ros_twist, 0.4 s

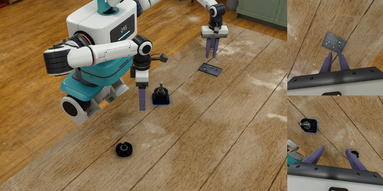R 369 -219 150, 0 0 -100, 49 -87 0, 91. L 466 360 74, 0 1 -100, -86 -50 -1, 26. Base. Camera 850 -1059 982, -38 67 -64, 87 49 0

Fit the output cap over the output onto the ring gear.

right_twist: {linear: {x: 0.014, y: -0.210, z: -0.035}, angular: {x: 0.01, y: 0.01, z: 0.00}}
right_gripper: {position: 0.099}
left_twist: {linear: {x: 0.000, y: 0.000, z: 0.000}, angular: {x: 0.00, y: 0.00, z: 0.00}}
left_gripper: {position: 0.026}
cmd_vel: {linear: {x: 0.000, y: 0.000}, angular: {z: 0.000}}
